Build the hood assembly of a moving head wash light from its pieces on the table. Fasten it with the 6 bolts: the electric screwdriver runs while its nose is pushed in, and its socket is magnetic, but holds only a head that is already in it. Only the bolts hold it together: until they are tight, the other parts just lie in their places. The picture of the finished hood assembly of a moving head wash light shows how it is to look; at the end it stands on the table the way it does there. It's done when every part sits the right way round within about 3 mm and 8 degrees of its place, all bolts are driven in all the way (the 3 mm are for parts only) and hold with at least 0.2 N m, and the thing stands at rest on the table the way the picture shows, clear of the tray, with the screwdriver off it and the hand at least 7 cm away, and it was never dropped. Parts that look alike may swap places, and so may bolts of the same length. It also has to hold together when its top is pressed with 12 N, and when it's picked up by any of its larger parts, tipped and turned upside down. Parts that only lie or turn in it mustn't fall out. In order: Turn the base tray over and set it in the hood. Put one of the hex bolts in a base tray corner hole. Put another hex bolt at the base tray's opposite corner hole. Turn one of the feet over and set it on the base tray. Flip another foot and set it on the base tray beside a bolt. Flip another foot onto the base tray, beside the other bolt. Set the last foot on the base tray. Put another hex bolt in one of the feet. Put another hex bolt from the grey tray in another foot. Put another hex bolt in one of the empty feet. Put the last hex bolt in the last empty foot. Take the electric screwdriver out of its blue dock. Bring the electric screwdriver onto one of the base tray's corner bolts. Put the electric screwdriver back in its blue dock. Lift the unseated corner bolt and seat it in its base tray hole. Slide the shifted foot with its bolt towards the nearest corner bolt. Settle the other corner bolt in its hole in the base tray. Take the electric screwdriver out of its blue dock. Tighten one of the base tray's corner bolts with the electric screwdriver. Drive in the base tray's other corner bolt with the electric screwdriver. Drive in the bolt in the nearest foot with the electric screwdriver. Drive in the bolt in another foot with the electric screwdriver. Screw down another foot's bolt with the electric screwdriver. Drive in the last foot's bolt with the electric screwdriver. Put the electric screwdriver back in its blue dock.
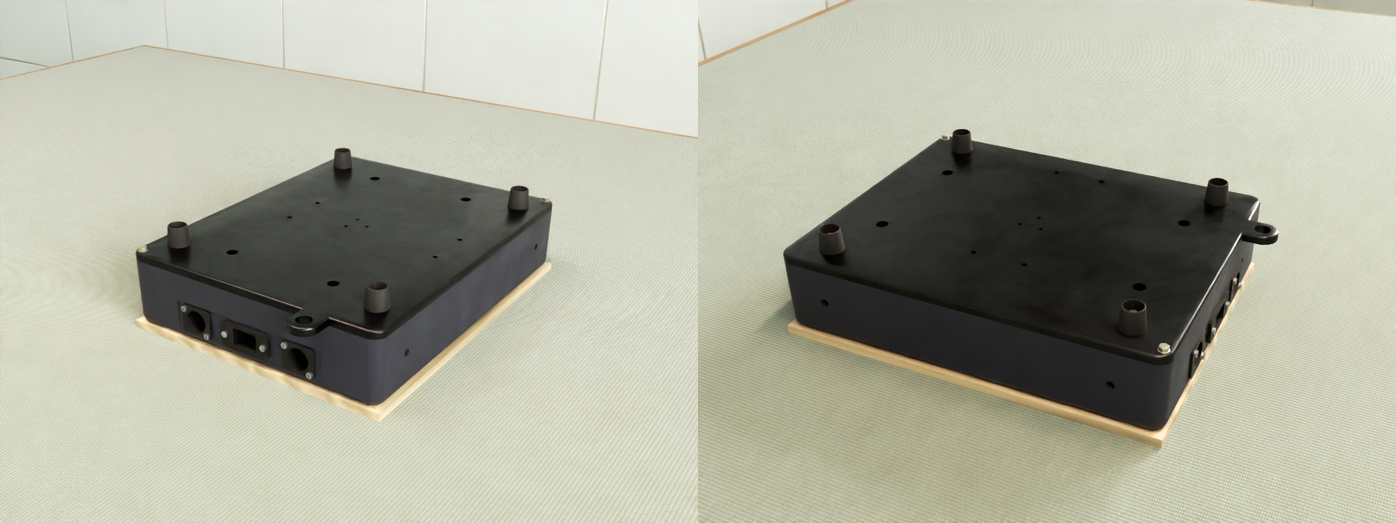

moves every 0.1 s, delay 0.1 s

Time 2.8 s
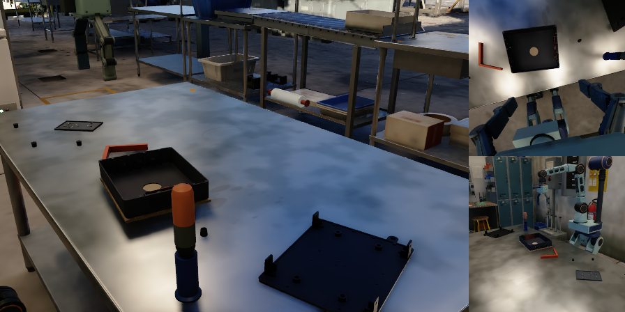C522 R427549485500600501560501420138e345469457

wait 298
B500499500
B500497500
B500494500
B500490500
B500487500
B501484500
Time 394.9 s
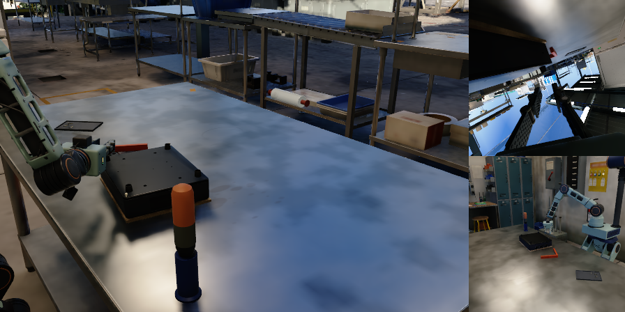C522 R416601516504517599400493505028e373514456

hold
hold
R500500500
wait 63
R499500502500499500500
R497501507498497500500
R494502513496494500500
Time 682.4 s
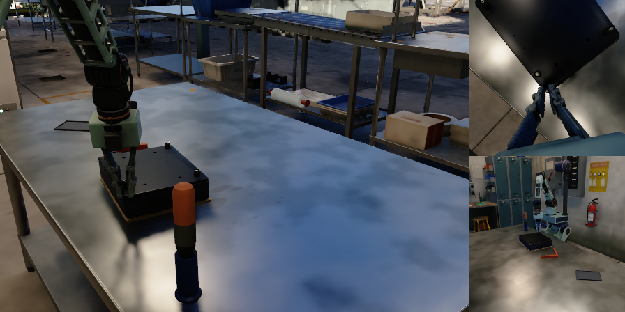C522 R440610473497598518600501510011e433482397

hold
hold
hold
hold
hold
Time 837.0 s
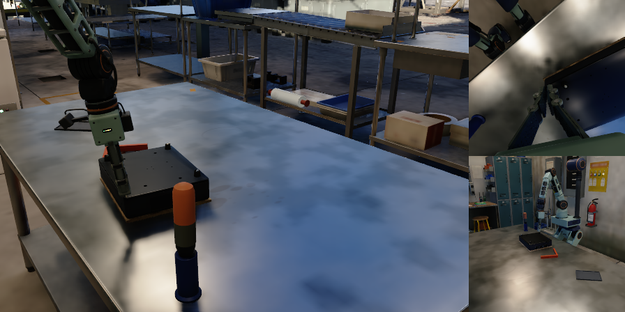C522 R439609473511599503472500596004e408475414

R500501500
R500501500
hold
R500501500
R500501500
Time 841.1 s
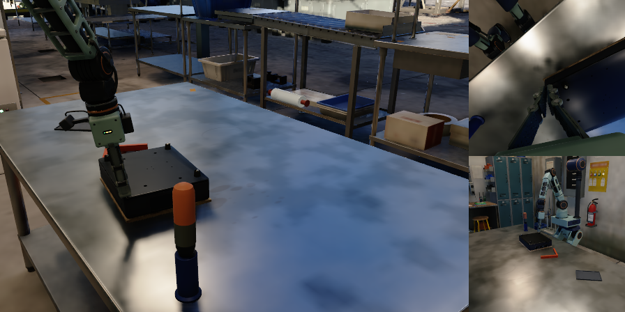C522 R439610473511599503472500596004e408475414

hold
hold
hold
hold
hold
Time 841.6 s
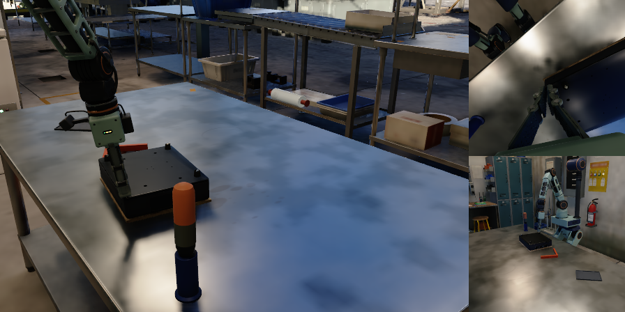C522 R439610473511599503472500596004e408475414

hold
hold
hold
hold
hold
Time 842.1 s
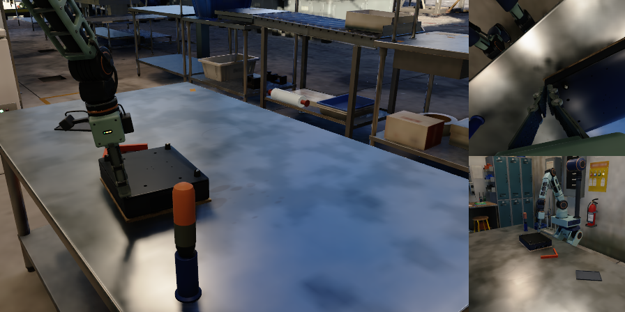C522 R439610473511599503472500596004e408475414

hold
hold
hold
hold
hold
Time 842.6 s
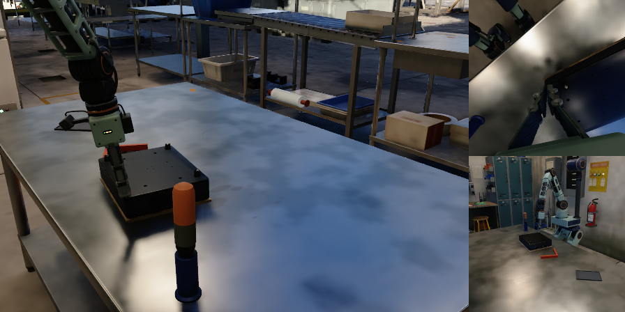C522 R439610473511599503472500596004e408475414

hold
hold
hold
hold
hold
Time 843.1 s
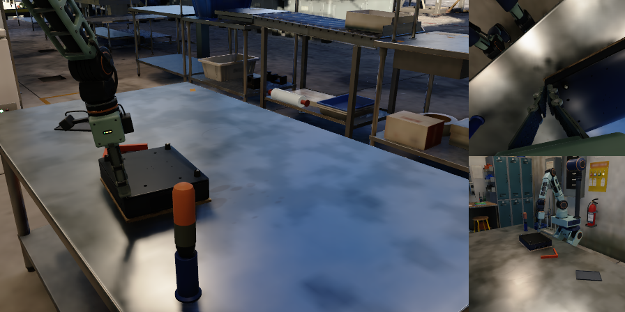C522 R439610473511599503472500596004e408475414

hold
hold
R500501500
R500501500500503500500
R500501500500510500500
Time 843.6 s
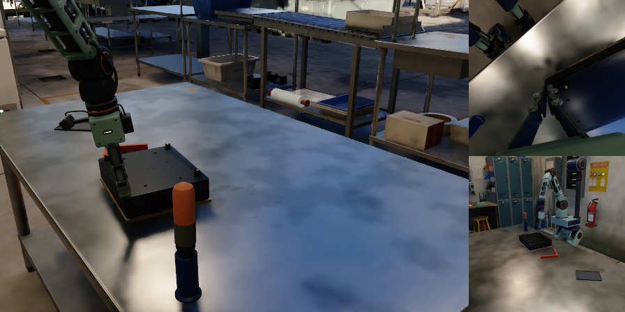C522 R439610473511599503472500596004e408475414

R500501500500516500500
R500501501500518500500
R500501501500518500500
R500501501500518500500
R500501501500519500500
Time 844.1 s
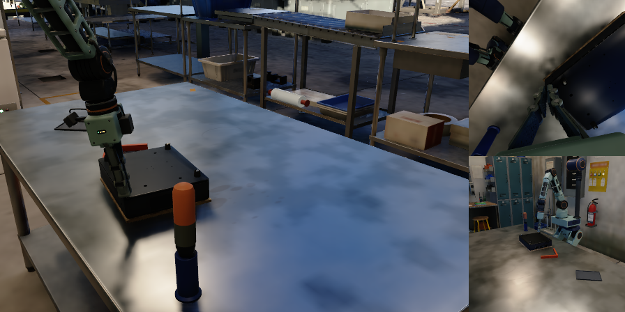C522 R439610473512599500499500600004e407475417

R500501501500519500500
R500501501500518500500
R500500502501518500500
R500500502501518500500
R501500501500518500500
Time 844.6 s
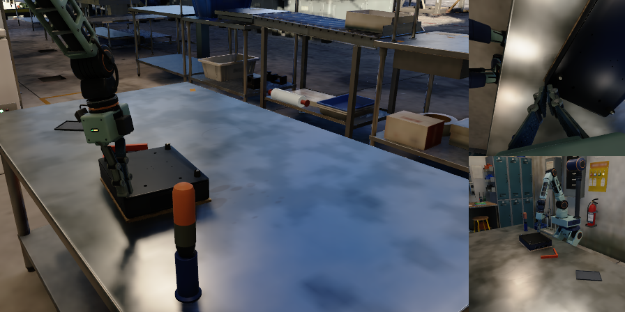C522 R439610473511599496530500595004e406476420

R501500501500518500500
R501501501501518500500
R500501501501518500500
R500501502500518500500
R501501502500518500500
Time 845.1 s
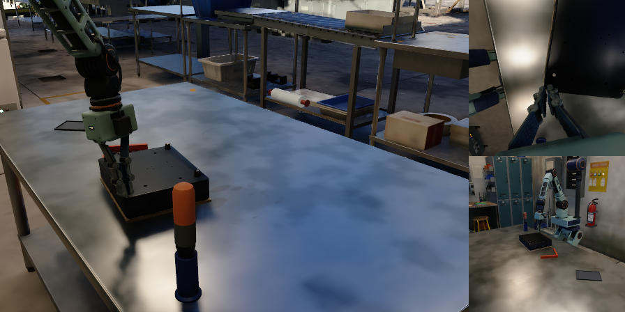C522 R439610474509599493564500577004e406477423

R501501502501518500500
R501501502501518499500
R501501502500518499500
R501501502500518500500
R501501502501518500500
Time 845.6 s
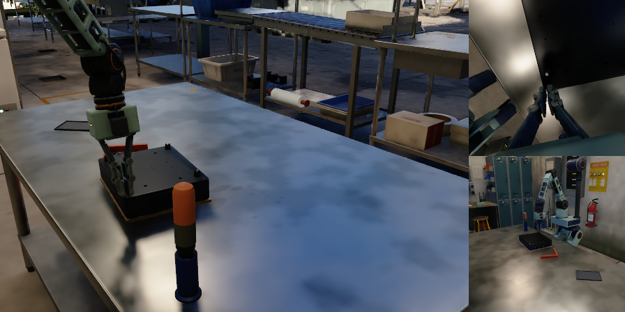C522 R439610474507599489586500550004e407478426

R501500502501518500500
R501500502501518499500
R501500501501518499500
R501500501501518500500
R501500501500518500500
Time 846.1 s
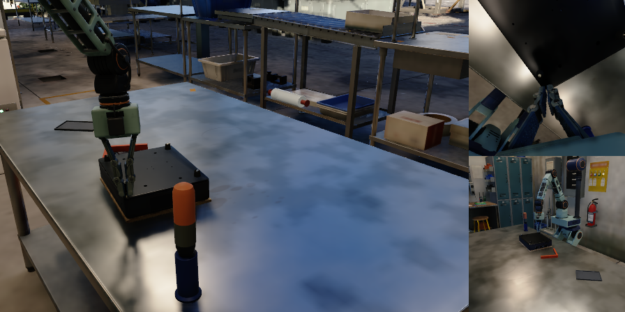C522 R440610474503599488598499517004e407478428

R501501501500518500500
R501501501501518500500
R501501501501518500500
R501501501500518499500
R501501501500518499500
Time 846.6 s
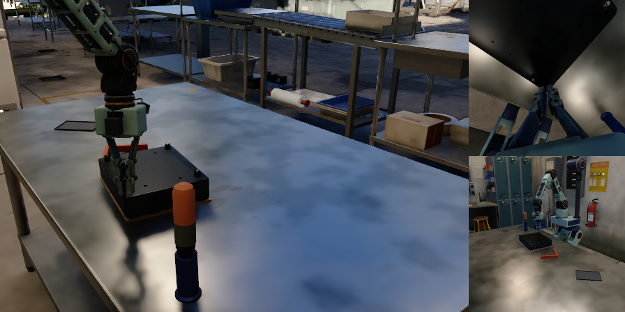C522 R440610474498599488598499483004e407479429

R501501501501515500500
R501501501501508500500
hold
hold
hold
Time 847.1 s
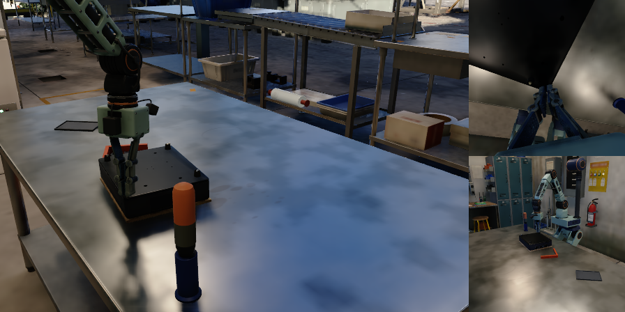C522 R440610474497599488593499462004e407480430

hold
hold
hold
hold
hold
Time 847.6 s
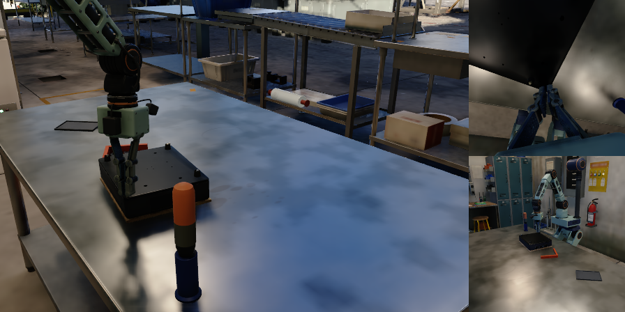C522 R440610474497599488593499462004e407480430

hold
hold
hold
R501500501
hold
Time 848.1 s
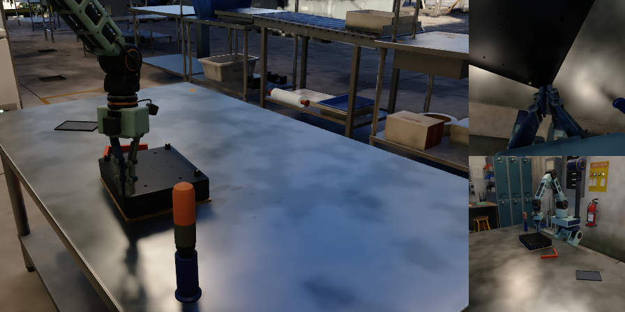C522 R440610474497599488593499462004e407480430

R501499501
hold
R500498501
hold
hold
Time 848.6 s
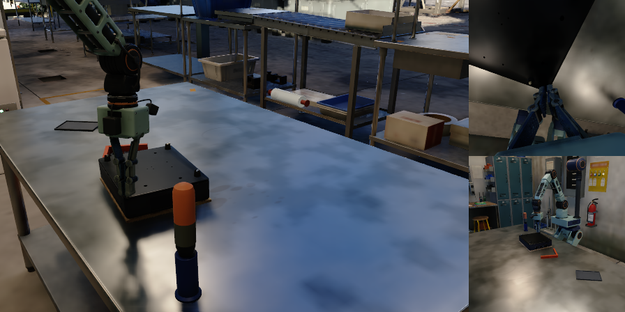C522 R440610474496599488593499462004e407479430

hold
hold
hold
hold
hold
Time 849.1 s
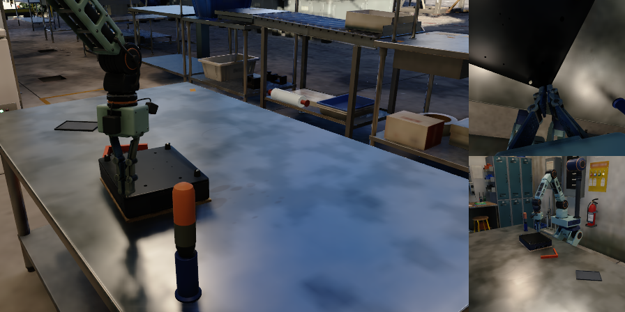C522 R440609474497599489593499463004e407479430

hold
hold
hold
hold
hold
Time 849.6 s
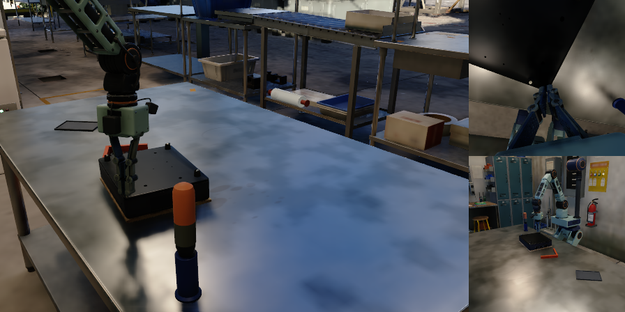C522 R440609474497599489593499463004e407479430

hold
hold
hold
hold
hold
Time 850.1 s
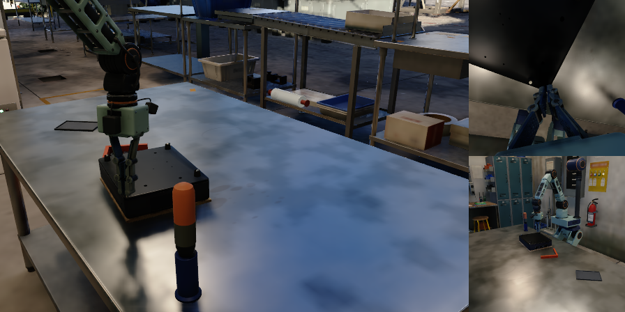C522 R440609474497599489593499463004e407479430

hold
hold
hold
hold
hold
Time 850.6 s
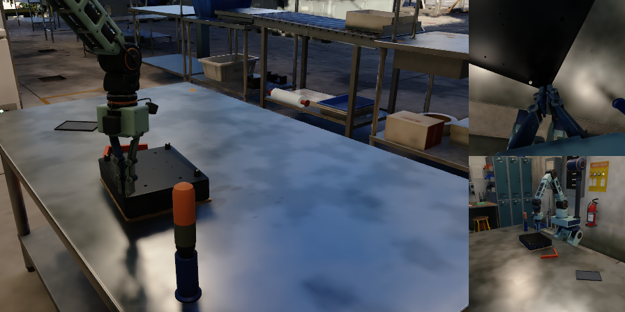C522 R440609474497599489593499463004e407479430

hold
hold
hold
hold
hold
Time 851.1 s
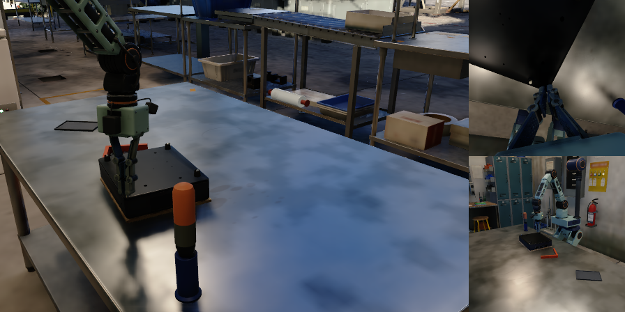C522 R440609474497599489593499463004e407479430

hold
hold
hold
hold
hold
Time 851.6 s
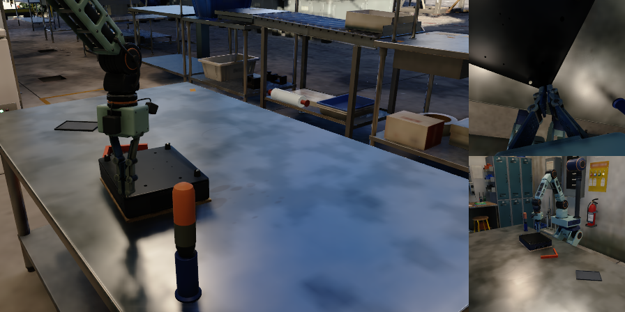C522 R440609474497599489593499463004e407479430

hold
hold
hold
hold
hold
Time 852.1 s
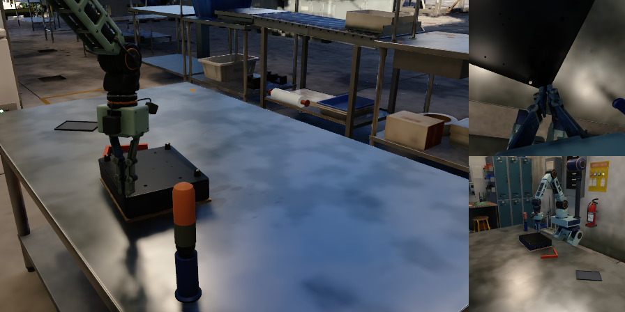C522 R440609474497599489593499463004e407479430

hold
hold
hold
hold
hold
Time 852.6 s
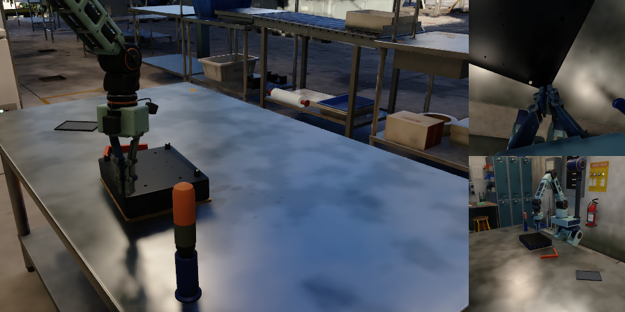C522 R440609474497599489593499463004e407479430

hold
hold
hold
hold
hold
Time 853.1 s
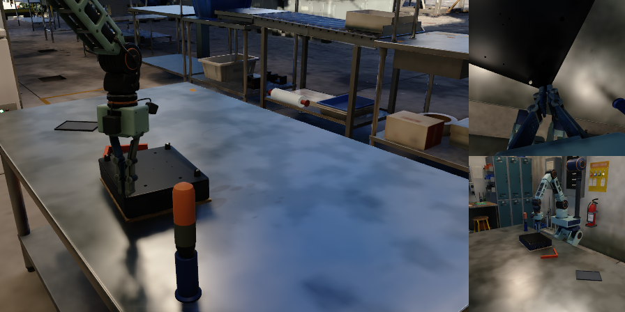C522 R440609474497599489593499463004e407479430

hold
hold
hold
hold
hold
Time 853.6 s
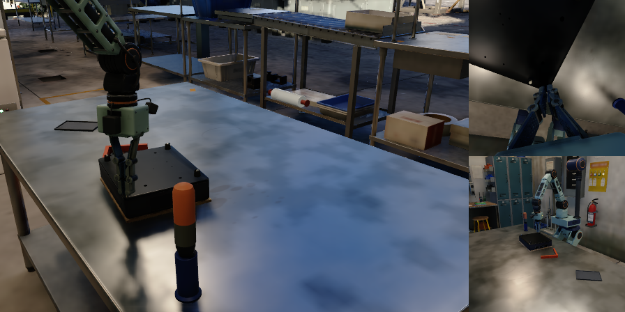C522 R440609474497599489593499463004e407479430

hold
hold
hold
hold
hold
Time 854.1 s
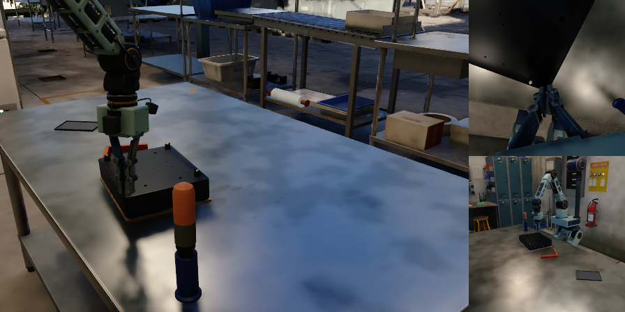C522 R440609474497599489593499463004e407479430

hold
hold
hold
hold
hold
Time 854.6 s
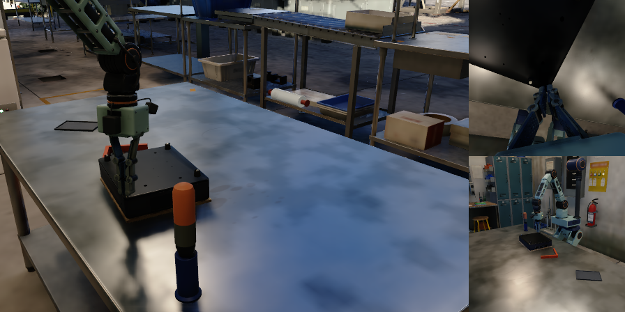C522 R440609474497599489593499463004e407479430

hold
hold
hold
hold
hold
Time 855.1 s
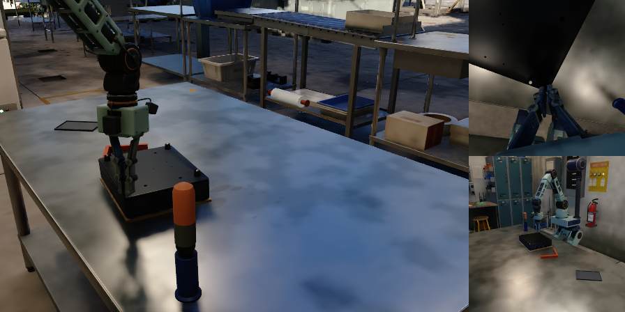C522 R440609474497599489593499463004e407479430

hold
hold
hold
hold
hold
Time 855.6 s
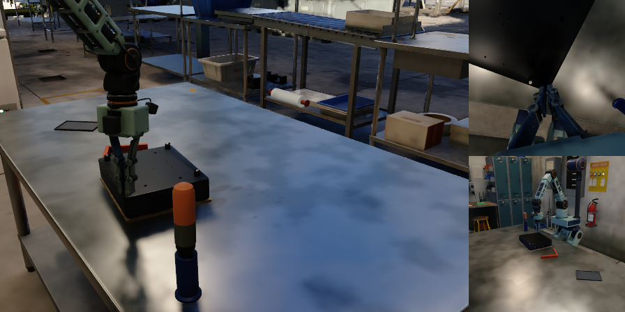C522 R440609474497599489593499463004e407479430

hold
hold
hold
hold
hold
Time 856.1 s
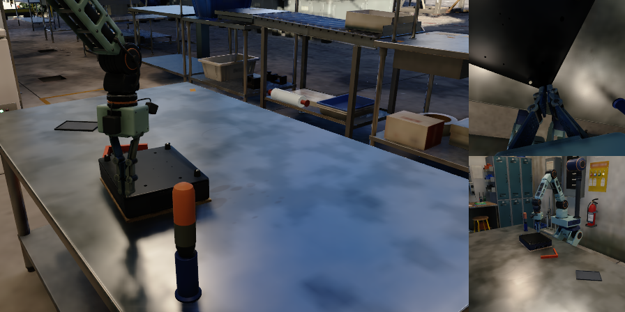C522 R440609474497599489593499463004e407479430

hold
hold
hold
hold
hold
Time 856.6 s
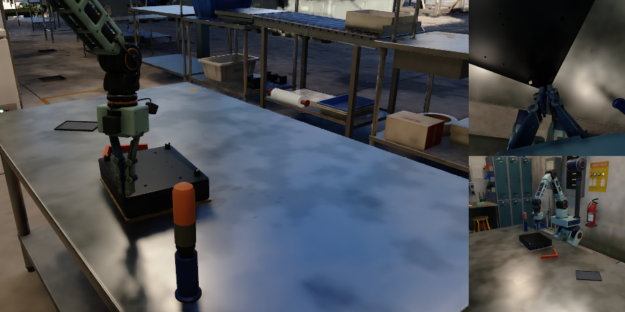C522 R440609474497599489593499463004e407479430

hold
hold
hold
hold
hold
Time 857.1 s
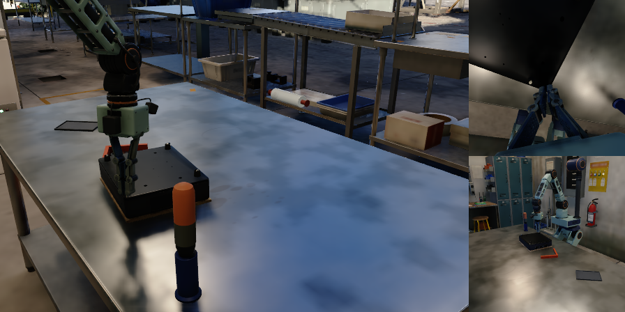C522 R440609474497599489593499463004e407479430

hold
hold
hold
hold
hold
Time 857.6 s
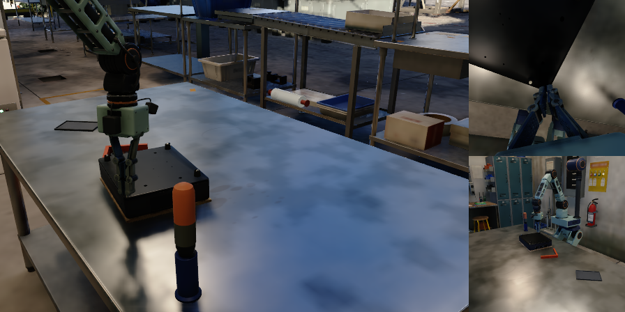C522 R440609474497599489593499463004e407479430

hold
hold
hold
R501500500
R501500499
